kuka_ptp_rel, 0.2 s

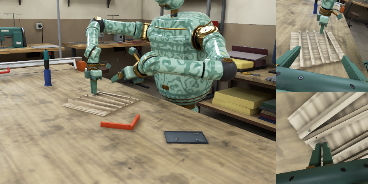R joints 115 29 -122 96 -103 74 -138, 533 -153 35, 0 0 -100, 0 100 0, 6. L joints 71 55 -59 100 -73 70 -83, 525 138 162, 0 -89 -45, -100 0 0, 110. Torso joints 213. Base. Camera 1206 1175 439, -57 -78 -26, -81 58 2

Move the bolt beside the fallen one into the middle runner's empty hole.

R: PTP_REL {A1 0.13, A2 0.03, A3 0.03, A4 0.09, A5 0.03, A6 0.10, A7 -0.01}
R: GRIP(5.8)
L: GRIP(109.9)
